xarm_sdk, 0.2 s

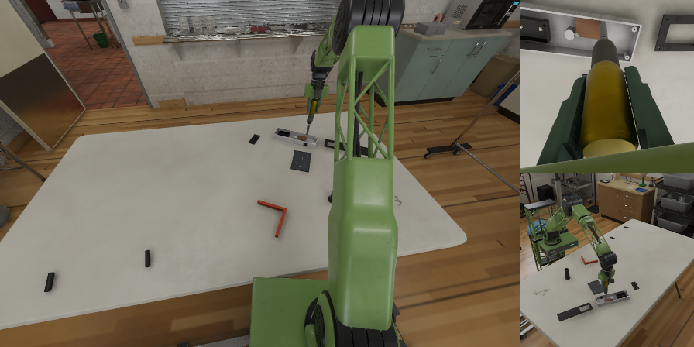R 976 -50 185, -13 0 -99, 4 -100 -1, 35. Base. Head 2 48. Camera 19 197 747, 67 2 -74, 3 -100 0
arm.set_servo_cartesian([976.4, -49.9, 185.1, -179.6, 7.6, 2.3])
arm.set_gripper_position(282)
base.move(0.0, 0.0, 0.0)
head.move(1.9, 47.9)

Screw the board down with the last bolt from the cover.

arm.set_servo_cartesian([975.6, -49.9, 182.5, -179.6, 7.6, 2.4])
arm.set_gripper_position(0)
